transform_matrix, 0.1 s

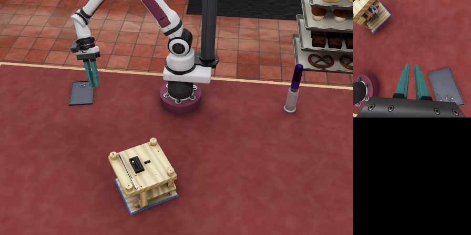R 95 -319 139, 43 20 -88, -17 -94 -30, 13. Camera 1340 169 1224, -71 -10 -70, -13 99 -1
matrix: 0.885 -0.169 0.434 0.095 -0.276 -0.940 0.199 -0.319 0.374 -0.296 -0.879 0.139; gripper: 0.013

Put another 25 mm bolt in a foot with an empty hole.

matrix: 0.898 -0.328 0.295 0.057 -0.376 -0.918 0.124 -0.358 0.230 -0.222 -0.948 0.119
